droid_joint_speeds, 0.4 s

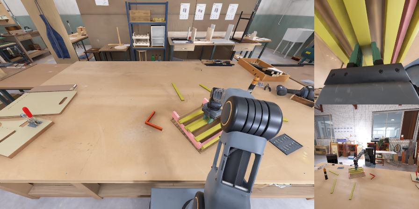R joints 18 26 94 0 60 -138, 516 -151 849, 0 0 -100, -87 -50 0, 26. Torso joints 345. Base. Camera 25 167 1383, 76 1 -65, 1 -100 0

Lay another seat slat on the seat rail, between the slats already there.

[0.00, 0.02, 0.04, 0.00, -0.06, -0.03, 1.00, 0.000, 0.000, 0.000, 0.000]
